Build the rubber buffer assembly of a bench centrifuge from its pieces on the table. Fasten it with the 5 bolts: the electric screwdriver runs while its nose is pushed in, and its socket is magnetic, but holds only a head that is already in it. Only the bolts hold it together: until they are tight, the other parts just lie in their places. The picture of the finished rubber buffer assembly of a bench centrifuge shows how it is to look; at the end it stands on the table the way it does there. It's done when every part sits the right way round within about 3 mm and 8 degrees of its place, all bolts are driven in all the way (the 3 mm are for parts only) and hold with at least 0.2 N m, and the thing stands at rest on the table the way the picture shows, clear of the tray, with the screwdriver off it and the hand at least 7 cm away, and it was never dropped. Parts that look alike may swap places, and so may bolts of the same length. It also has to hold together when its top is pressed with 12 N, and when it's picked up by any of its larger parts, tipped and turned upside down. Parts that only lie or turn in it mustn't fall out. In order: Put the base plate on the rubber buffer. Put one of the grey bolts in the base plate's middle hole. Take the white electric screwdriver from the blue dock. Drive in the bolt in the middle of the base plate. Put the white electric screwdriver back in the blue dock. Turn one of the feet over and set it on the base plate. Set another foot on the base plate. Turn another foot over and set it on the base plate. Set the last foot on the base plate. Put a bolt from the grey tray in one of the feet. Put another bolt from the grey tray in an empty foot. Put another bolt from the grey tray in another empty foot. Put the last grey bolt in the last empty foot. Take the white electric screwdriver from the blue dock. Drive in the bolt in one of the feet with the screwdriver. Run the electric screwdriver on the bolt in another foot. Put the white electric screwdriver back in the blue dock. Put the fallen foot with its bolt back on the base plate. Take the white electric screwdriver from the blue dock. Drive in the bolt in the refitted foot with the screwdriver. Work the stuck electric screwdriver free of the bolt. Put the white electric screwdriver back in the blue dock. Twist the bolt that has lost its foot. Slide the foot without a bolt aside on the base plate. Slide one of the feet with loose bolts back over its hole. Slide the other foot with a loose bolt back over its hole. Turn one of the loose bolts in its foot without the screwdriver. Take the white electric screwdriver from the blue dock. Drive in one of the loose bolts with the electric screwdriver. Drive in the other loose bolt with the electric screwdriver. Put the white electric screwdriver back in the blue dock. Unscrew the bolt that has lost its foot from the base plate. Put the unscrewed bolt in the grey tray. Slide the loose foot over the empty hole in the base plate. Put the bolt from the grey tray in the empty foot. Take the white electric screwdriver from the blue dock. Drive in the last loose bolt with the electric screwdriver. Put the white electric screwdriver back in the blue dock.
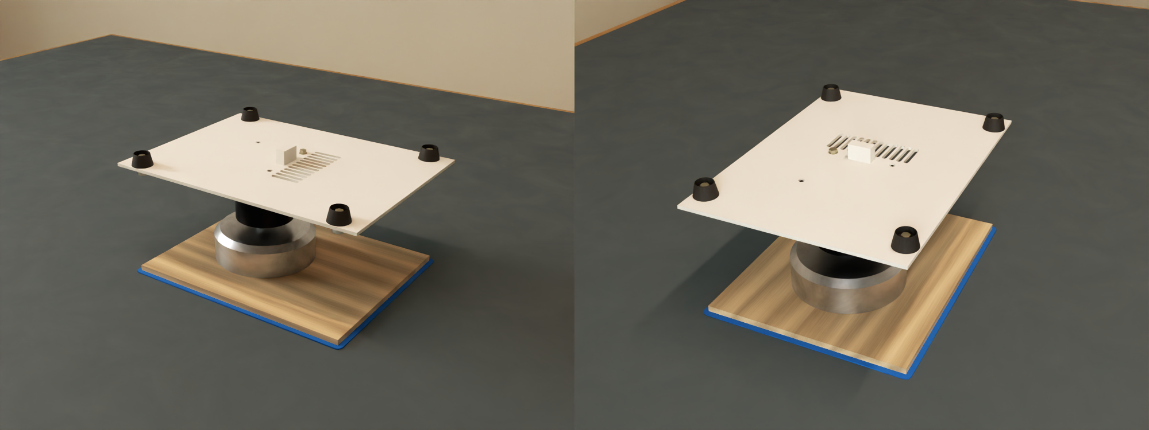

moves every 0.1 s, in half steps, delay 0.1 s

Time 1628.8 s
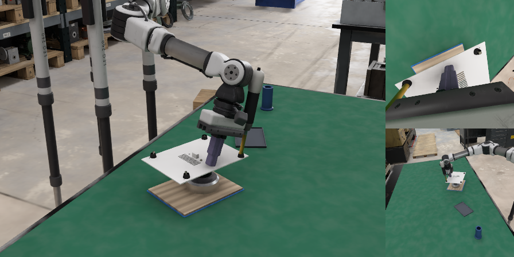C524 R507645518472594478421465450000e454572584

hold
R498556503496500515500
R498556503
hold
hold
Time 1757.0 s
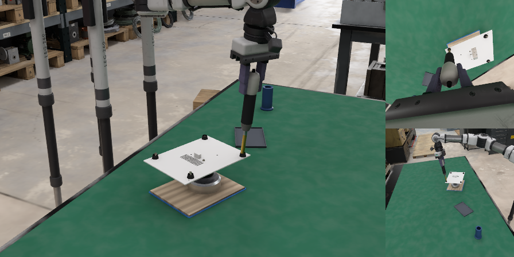C524 R531601529492599507417497445034e469554585

hold
hold
hold
hold
hold
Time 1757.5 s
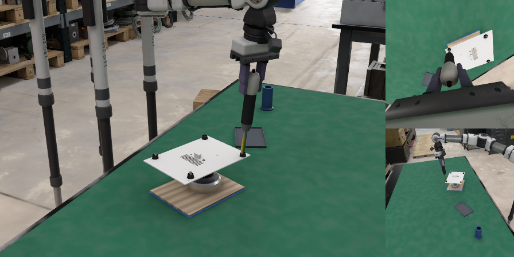C524 R531601529492599507417497445034e469554585

hold
hold
hold
hold
hold
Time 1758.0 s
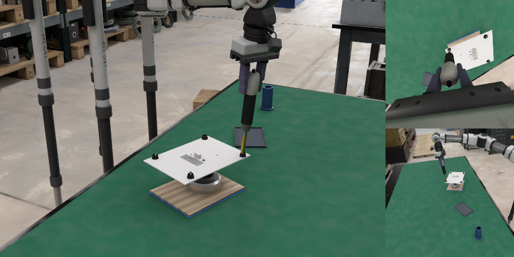C524 R531601529492599506417497445034e469554585

hold
hold
R503504500
hold
R503504502496500499500
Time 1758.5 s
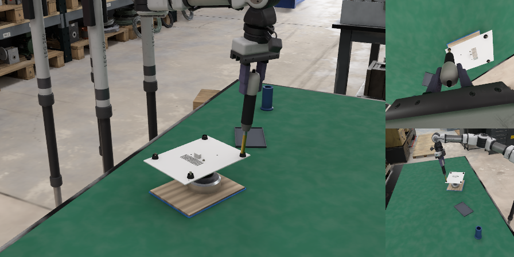C524 R531601529492599506417497445033e469554585

hold
hold
R501504498498500499500
hold
hold
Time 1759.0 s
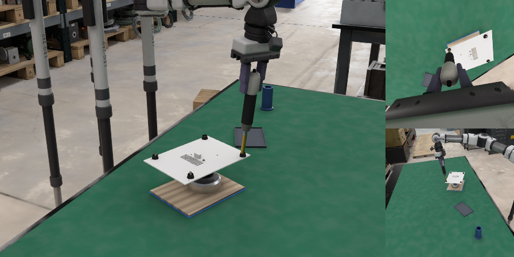C524 R531601530491599505417495445034e468554585

hold
hold
hold
hold
hold
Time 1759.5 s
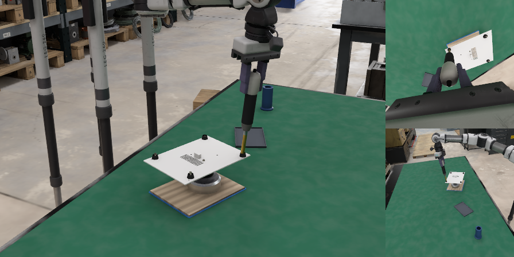C524 R531601530491599505417495445033e468554585

R501506498
R502506497
hold
R501504498
R502504501496500499500
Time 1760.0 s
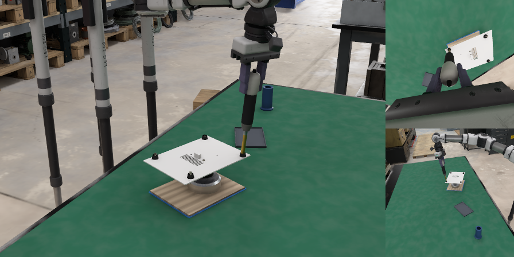C524 R531601530492599505416496445033e468554585

R503504502494500501500
R503506502
R503506502494500501500
hold
hold
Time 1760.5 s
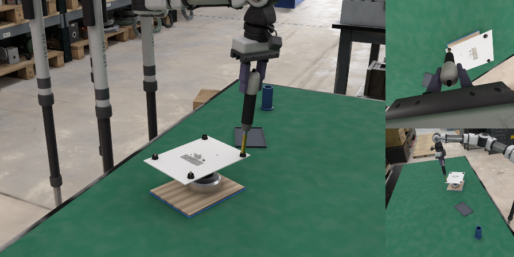C524 R531601531492600504417496445034e467554585

hold
hold
hold
hold
hold
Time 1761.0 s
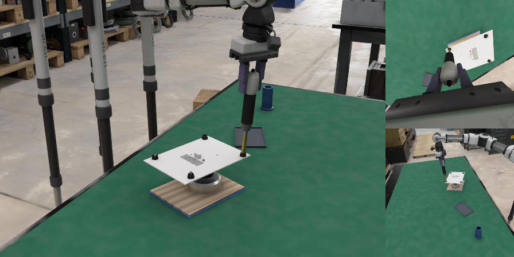C524 R531601531493600505417497445034e466554585

hold
hold
hold
hold
hold
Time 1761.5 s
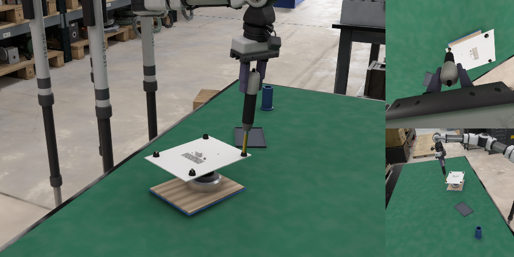C524 R531601531493600505416497446034e467554585

hold
hold
hold
hold
hold
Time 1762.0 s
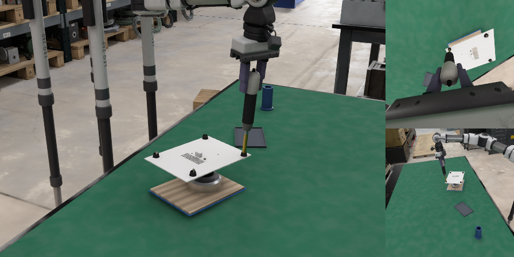C524 R531601531493600505416497446034e467554585

hold
hold
hold
hold
hold
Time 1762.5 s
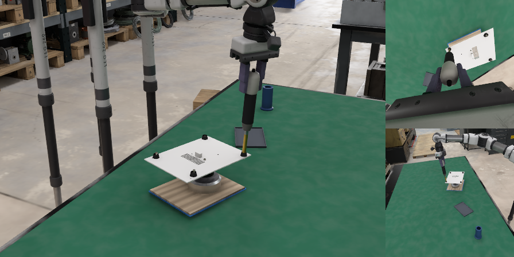C524 R531601531493600505416497446034e467554585

hold
hold
hold
hold
hold
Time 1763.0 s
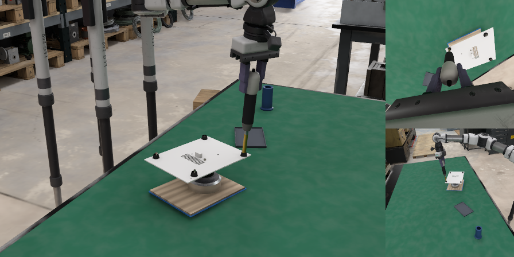C524 R531601531492600506416497446034e467554585

hold
hold
hold
hold
hold
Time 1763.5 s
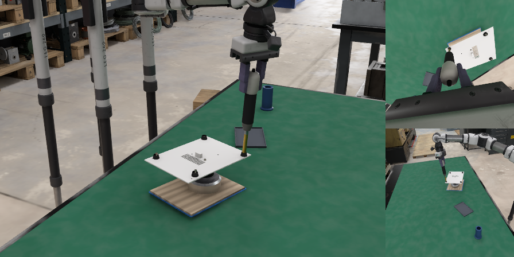C524 R531601531492600506416497446034e467554585

hold
hold
hold
hold
hold
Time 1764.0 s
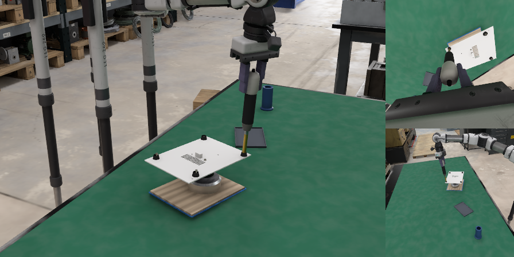C524 R531601531492600506416496445034e467554585

hold
hold
R504506495
hold
hold
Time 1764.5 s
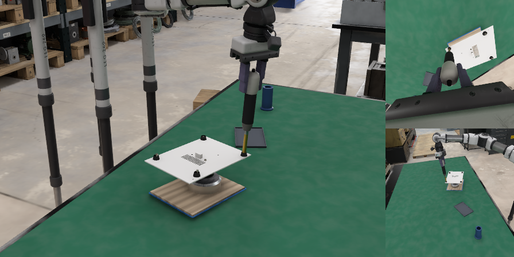C524 R531601531492600506416497445034e467554585

hold
hold
hold
hold
hold
